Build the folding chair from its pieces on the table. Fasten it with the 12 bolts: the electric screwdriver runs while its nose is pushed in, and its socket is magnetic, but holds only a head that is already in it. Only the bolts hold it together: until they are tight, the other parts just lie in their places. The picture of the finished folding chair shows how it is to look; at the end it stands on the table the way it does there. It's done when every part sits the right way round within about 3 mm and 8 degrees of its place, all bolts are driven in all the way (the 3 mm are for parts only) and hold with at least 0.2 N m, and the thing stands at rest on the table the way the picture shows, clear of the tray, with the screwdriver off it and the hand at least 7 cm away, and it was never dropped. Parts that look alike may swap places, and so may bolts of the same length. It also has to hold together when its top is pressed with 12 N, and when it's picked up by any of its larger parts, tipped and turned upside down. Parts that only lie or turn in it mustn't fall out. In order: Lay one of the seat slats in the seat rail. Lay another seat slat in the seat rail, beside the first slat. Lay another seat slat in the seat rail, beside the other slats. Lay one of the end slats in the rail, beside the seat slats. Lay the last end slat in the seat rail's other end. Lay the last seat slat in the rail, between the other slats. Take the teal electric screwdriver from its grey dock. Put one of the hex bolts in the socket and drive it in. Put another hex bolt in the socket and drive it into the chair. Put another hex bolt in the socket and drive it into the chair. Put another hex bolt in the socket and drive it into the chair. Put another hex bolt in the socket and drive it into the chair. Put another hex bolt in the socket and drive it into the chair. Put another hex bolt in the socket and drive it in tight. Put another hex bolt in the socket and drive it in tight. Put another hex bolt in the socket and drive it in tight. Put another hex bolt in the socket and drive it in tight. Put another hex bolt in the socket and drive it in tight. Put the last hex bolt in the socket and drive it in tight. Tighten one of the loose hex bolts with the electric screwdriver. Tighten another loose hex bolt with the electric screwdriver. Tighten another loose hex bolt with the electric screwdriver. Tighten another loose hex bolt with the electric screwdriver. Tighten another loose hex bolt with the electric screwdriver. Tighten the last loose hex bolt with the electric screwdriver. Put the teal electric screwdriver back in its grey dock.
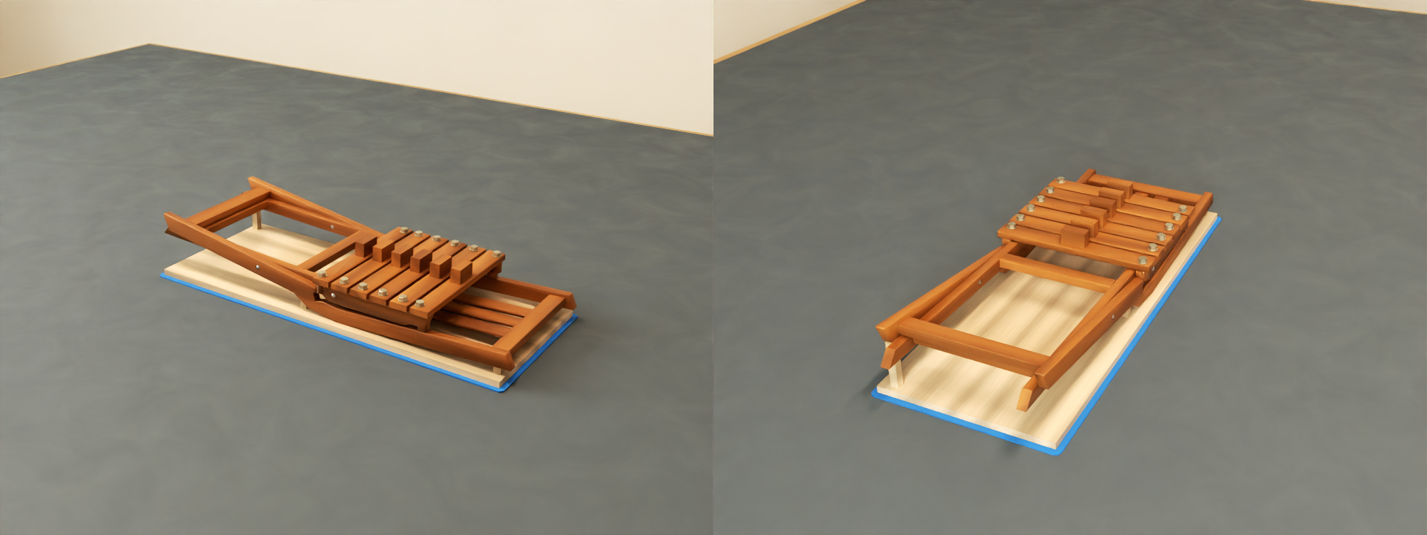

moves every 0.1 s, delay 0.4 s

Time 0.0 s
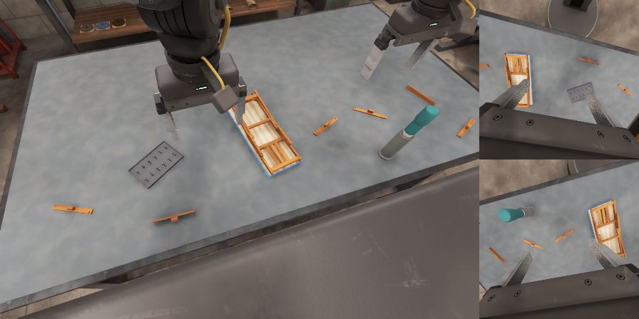C559 R586590360500600500404500472110e620500311 L486589319500600500404500472110e435490293 E483560

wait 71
L494500501500498500500
L483500503500495500500
L468500507500491500500
L454499510500489500500
L452499510500489500500
L459500508500490500500
L474500505500492500500
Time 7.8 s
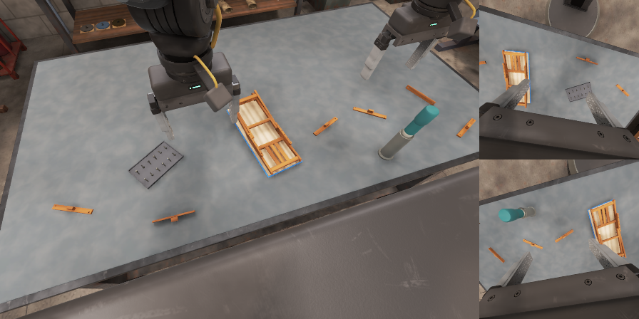C559 R586590360500600500404500472110e620500311 L480589321500600500406500466110e429490293 E483560

hold
hold
L500500500
hold
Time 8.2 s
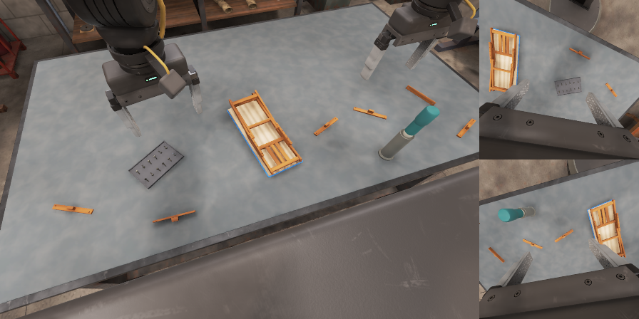C559 R586590360500600500404500472110e621500311 L465589324501600500412501453110e418491291 E483560

hold
hold
hold
hold
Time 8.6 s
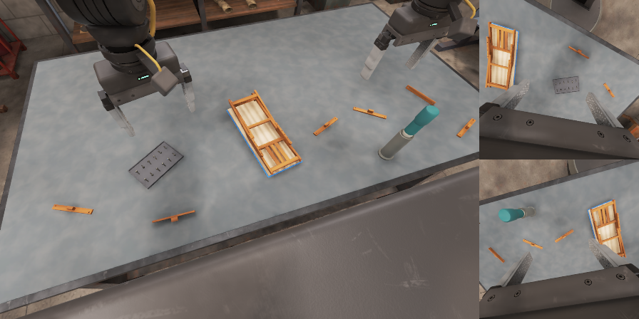C559 R586590360500600500404500472110e620500311 L464589325500600500412500452110e417491291 E483560

R500497500 L500497500
R500490500e500490500 L500491500e502489499
R499482499e500482500 L500483499e502481500
R499479499e500478501 L500480499e501478501
R500485499 L500484499
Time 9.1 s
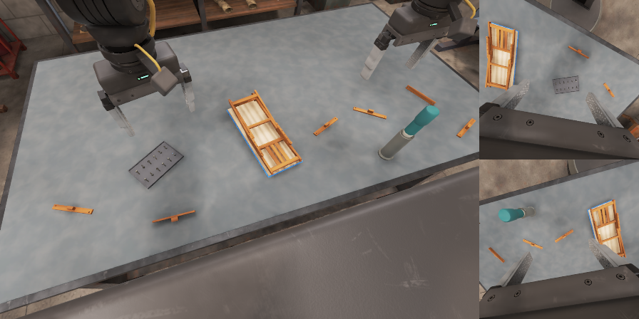C559 R586590360500600500404500472110e620500311 L464589325500600500412500452110e417491291 E483560

R500492500
hold
hold
hold
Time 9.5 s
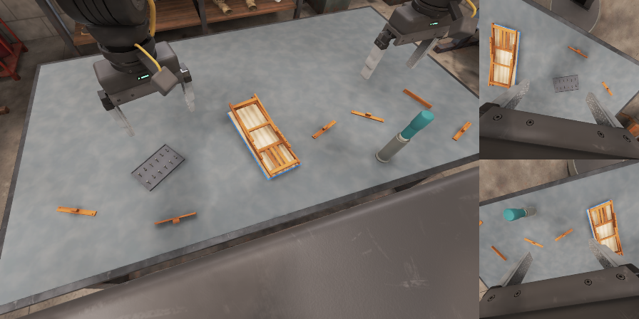C559 R586590360500600500404500472110e620500311 L464589324500600500412500452110e417490290 E483560

hold
hold
R500500500
hold
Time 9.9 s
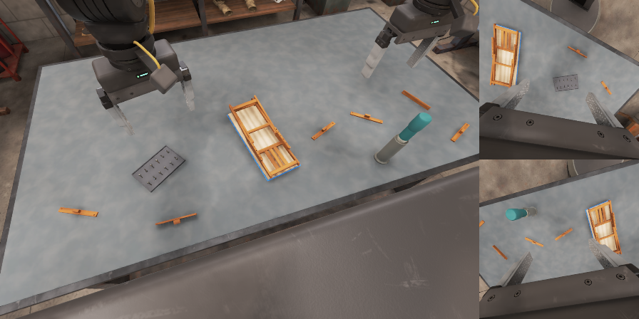C559 R586589360500600500404500472110e620500310 L464588324500600500412500452110e417490290 E483560

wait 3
R499500500 L499500499 B500500504
R495500503500499500500 L496500498500499500500 B500500511
R489500506500498500500 L492500497500498500500 B500500519
R484499508500497500500 L488500496500497500500 B500500526
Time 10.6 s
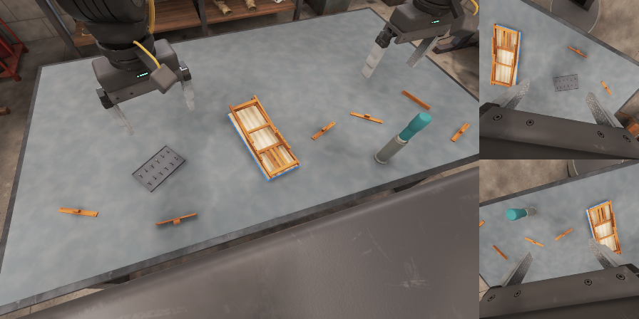C559 R586589360500600500404500472110e620500310 L464588325500600500412500452110e417490290 E483560

R481499509500496500500 L486500495500496500500 B500500533
R481499509500496500500 L486500494500496500500 B500500540
R482500509500496500500 L487500493500497500500 B500500546
R483500508500497500500 L488499494500497500500 B500500552
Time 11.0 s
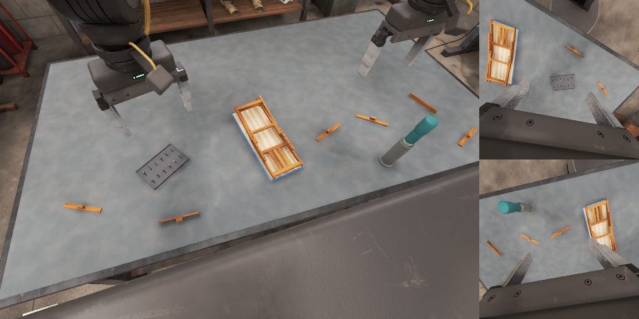C559 R583589361500600500405500470110e617499313 L462588324500600500413500450110e415490289 E483560

R484499508500497500500 L489499494500497500500 B500500558
R484499507500497500500 L489500495500496500500 B500500564
R484499506501497500500 L490500494500497500500 B500500569
R484499506501497500500 L490500494500497500500 B500500574
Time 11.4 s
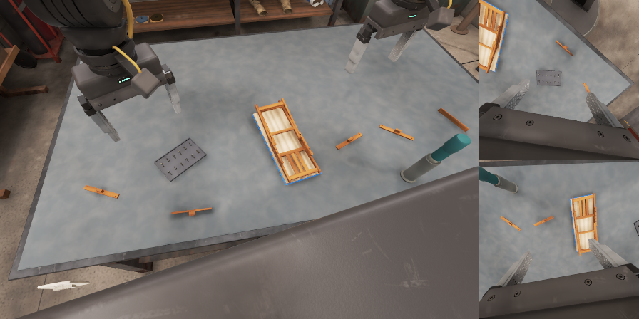C559 R576589365500600500406500465110e611498317 L457588321500600500416500446110e410489287 E483560

R487499505 L491500494 B500500577
R489500504500498500500 L492500495500498500500 B500500581
R490500504500498500500 L494500496500498500500 B500500583
R491500503500498500500 L495499497500498500500 B500500586
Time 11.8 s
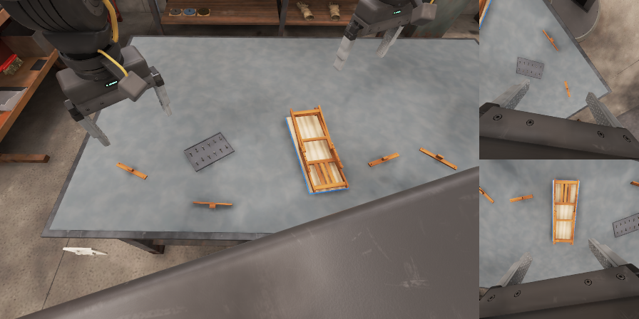C559 R570589368500600500408500461110e606497320 L453588319500600500418500443110e407489285 E483560

R492499503500498500500 L495499497500498500500 B500500588
R493499502 L495500497 B500500589
L497500497 B500500588
B500500589
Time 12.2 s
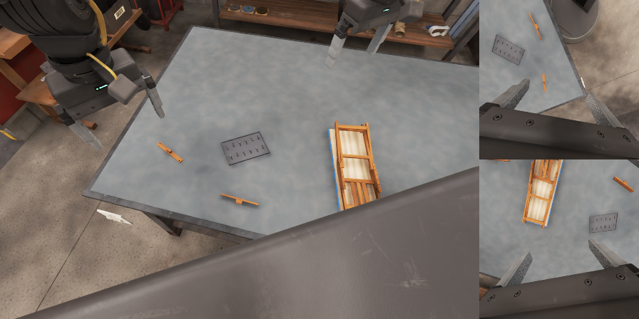C559 R566589370500600500409500459110e602496322 L451588318500600500420500440110e404489284 E483560

B500500586
R502500498 L502499500 B500500585
R503500498 L502500501 B500500584
R504500498 L502500501500501500500 B500500582
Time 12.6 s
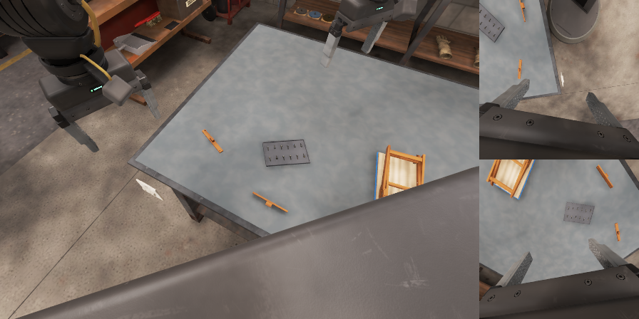C559 R564589371500600500409500458110e601496323 L450588317500600500420500440110e403489283 E483560

R505500498500501500500 L503500501 B500500577
R508500497500502500500 L505500502500502500500 B500500573
R510499495 L507500503 B500500569
R512499495501502500500 L508499504500502500500 B500500563
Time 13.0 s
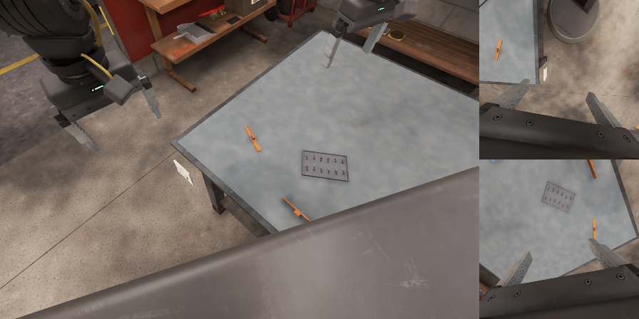C559 R565589370500600500409500458110e601496323 L450588318500600500420500440110e403489284 E483560

R513500494501503500500 L509499504500502500500 B500500557
R514500494500503500500 L509500504500503500500 B500500551
R515500493500503500500 L510500505500503500500e511498503 B500500545
R515500493500503500500 L510500506500503500500 B500500539
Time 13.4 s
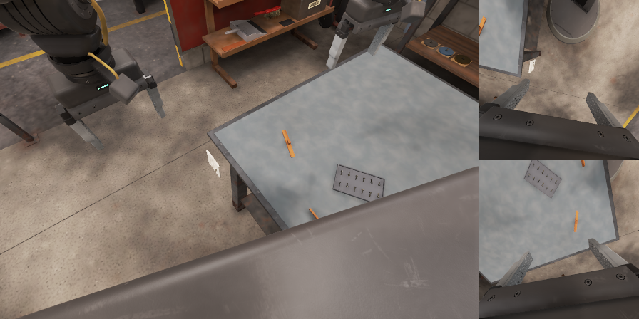C559 R569589369500600500408500460110e604496321 L452588319500600500419500442110e406490285 E483560

R516500492500503500500 L511499505500503500500 B500500533
R516500492500503500500 L511500505500503500500 B500500525
R518500491500504500500 L512500506500504500500 B500500518
R519500490500504500500 L513500506500504500500 B500500510
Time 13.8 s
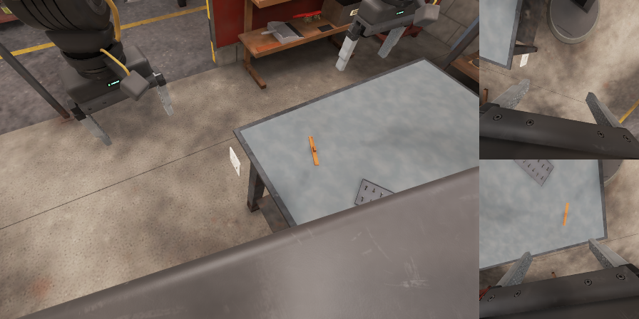C559 R574589366500600501407500464110e610497318 L456588321500600500417500445110e410489286 E483560

R519500490500504500500 L514499505500504500500 B498500503
R517500491500503500500 L513499505500503500500 B490500500
R513499492500503500500 L510500503 B477500500
R508498492 L506499500501501500500 B464500500
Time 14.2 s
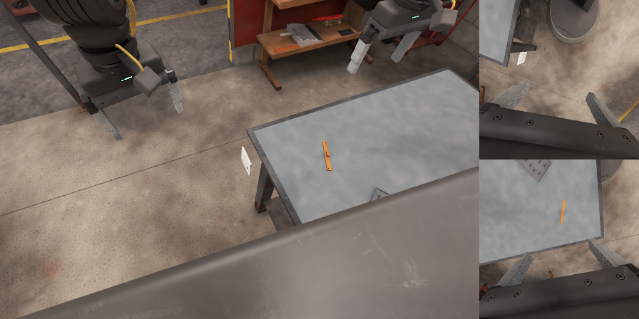C559 R581589363500600501405500468110e615498314 L460588323500600499414500449110e414490289 E483560

R504497492 B452500500
L501498495501501500500 B443500499
B437500500
B435500500
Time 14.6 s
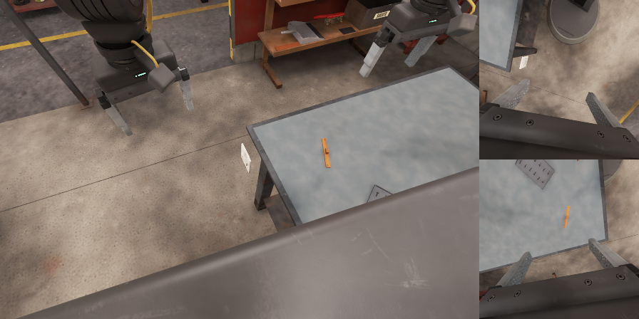C560 R586589359500600500404500472110e620499309 L464588324500600499413500451110e417490288 E483560

B436500500
R500500500 B440500499
L499500501 B446500500
B455500500
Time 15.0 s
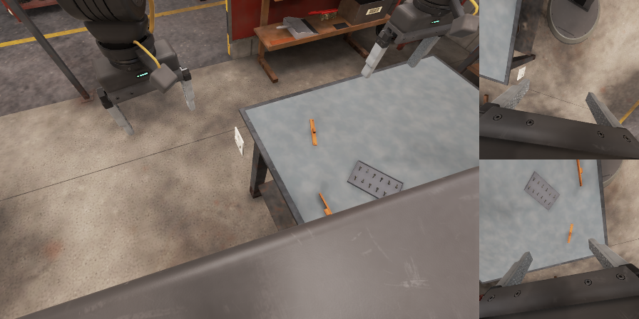C559 R586589360500600501404500472110e619499314 L464588324500600500412500452110e416490294 E483560

B468500500
B481500500
B493500499
R501502503 L500502505 B500500494
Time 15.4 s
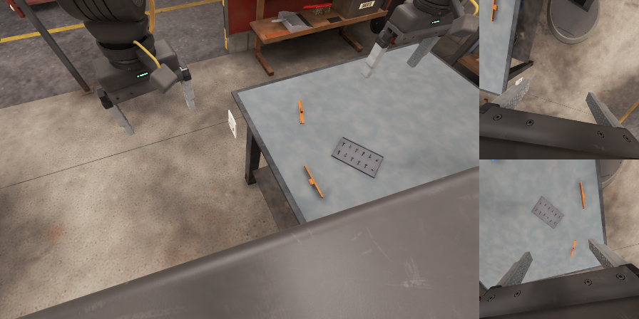C559 R586589360500600501404500472110e619499313 L464588325500600500412500452110e416490293 E483560

R505501499499501500500 L503501504500501500500 B501500487
R512500493500503500500 L509500503500503500500 B500500479
R517499488500504500500 L514498502500504500500 B500500472
R519499486500504500500 L516498503500504500500 B500500464
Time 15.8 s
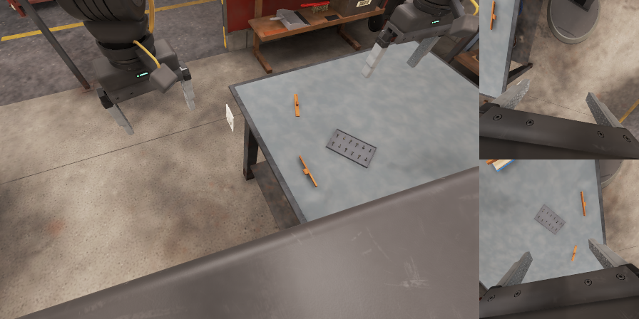C559 R586589359500600501404500472110e620499310 L464588325500600500412500452110e417490290 E483560

R518500489500503500500 L514500505500503500500 B500500458
R516501490500503500500 L511501505500503500500 B500500452
R514500490500503500500 L511500504500503500500 B501500446
R514500489500503500500 L512500502500504500500 B500500439
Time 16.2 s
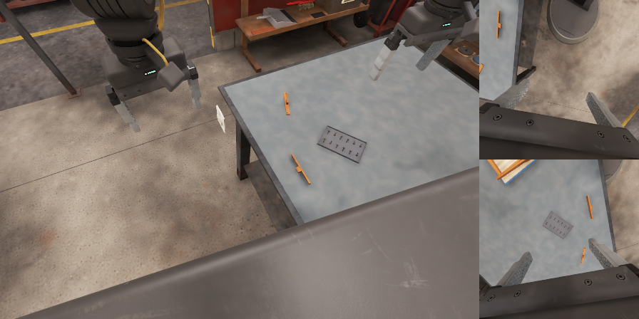C559 R591589356500600500403500476110e624501307 L468587326500600500410500456110e421490292 E483560

R515499489500503500500 L512499502 B500500434
R515500489500503500500 L512500502501503500500 B500500429
R512499490500503500500 L510500503501503500500 B500500424
R510500491500503500500 L509500503500503500500 B500500421
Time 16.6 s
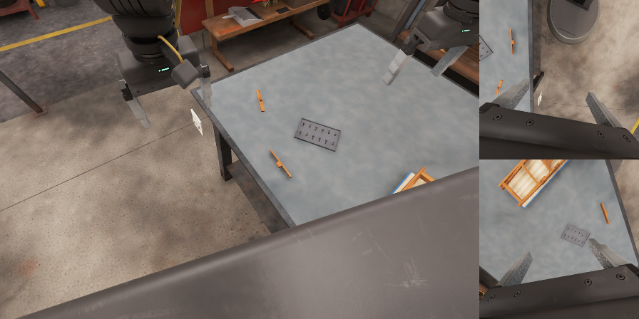C559 R597589352500600500402500480110e630503301 L473588327500600499408500460110e426491292 E483560

R509499492 L507499502500502500500 B500500418
R508500493500502499500 L506500501500502500500 B500500415
R507500494 L506500500 B500500414
R505500496500501500500 L504500500500501500500 B500500414
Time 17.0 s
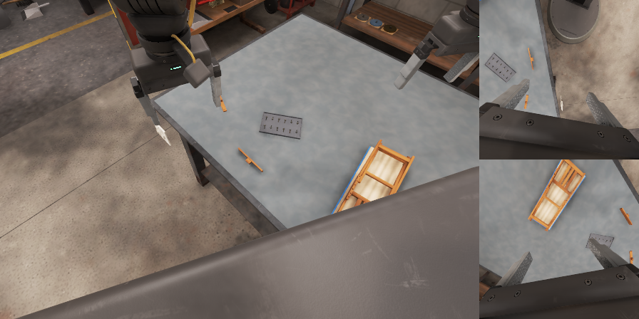C559 R602589348500600500401500484110e634506296 L477588329500600500407500464110e429491293 E483560

R503499497500501500500 L502500500 B500500412
R502499497 L501500500500501500500 B500500411
B500500413
B500500412
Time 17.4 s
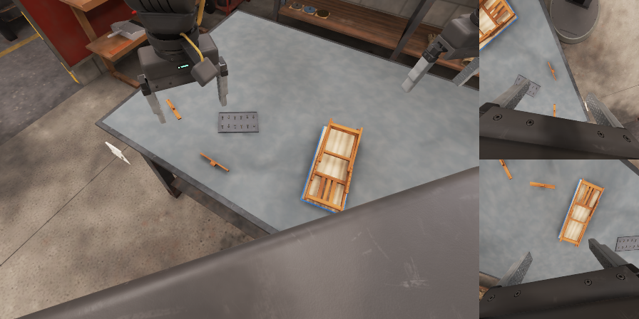C559 R605589346500600500401500486110e633507298 L479588329500600500406500465110e428492291 E483560

R499500500 L499499499 B500500416
R496499502 L497499499500499500500 B500500419
R494499504500499500500 L495500499 B500500422
R493499505 L494500498500498500500 B500500424
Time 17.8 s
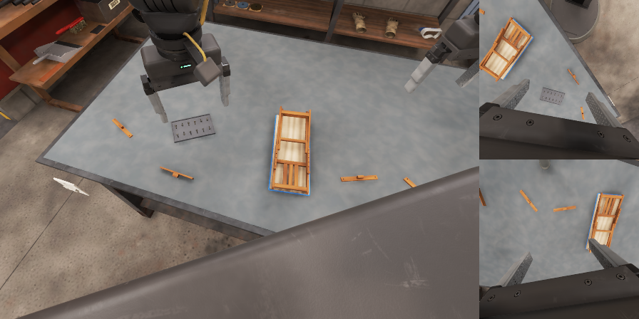C559 R606589345500600500401500487110e637508293 L480588329500600500406500466110e432492294 E483560

R493500505500498500500 L493500498 B500500430
R491499506500498500500 L493500498500498500500 B500500433
R490500507500498500500 L492500498500498500500 B500500439
R488499508500498500500 L490500497500497500500 B500500446
